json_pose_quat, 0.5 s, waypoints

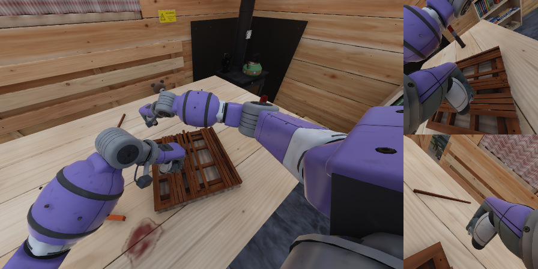R 693 -141 87, 26 3 -96, 92 28 26, 0, tips 21 44 81, 17 47 124, 6 44 75, -10 40 66. L 406 -124 90, 0 1 -100, -12 99 1, 0, tips 21 -44 80, 17 -48 125, 6 -44 74, -10 -40 66. Base. Head -37 45. Camera 167 -49 500, 56 -42 -71, -60 -80 0
{"right": {"position": [0.693, -0.141, 0.087], "rotation": [0.097, 0.592, 0.795, 0.091], "gripper": 0.000, "thumb": [0.021, 0.044, 0.081], "index": [0.017, 0.047, 0.124], "middle": [0.006, 0.044, 0.075], "ring": [-0.010, 0.040, 0.066]}, "left": {"position": [0.406, -0.124, 0.090], "rotation": [0.000, 0.060, -0.998, -0.004], "gripper": 0.000, "thumb": [0.021, -0.044, 0.080], "index": [0.017, -0.048, 0.125], "middle": [0.006, -0.044, 0.074], "ring": [-0.010, -0.040, 0.066]}, "base": [0.000, 0.000, 0.000], "head": [-0.644, 0.789]}

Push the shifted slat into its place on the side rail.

{"right": {"position": [0.651, -0.202, 0.088], "rotation": [0.057, 0.396, 0.916, 0.034], "index": [0.017, 0.048, 0.125], "middle": [0.006, 0.043, 0.075]}, "left": {"position": [0.424, -0.156, 0.088], "rotation": [0.000, 0.267, -0.964, -0.002], "ring": [-0.010, -0.041, 0.066]}}
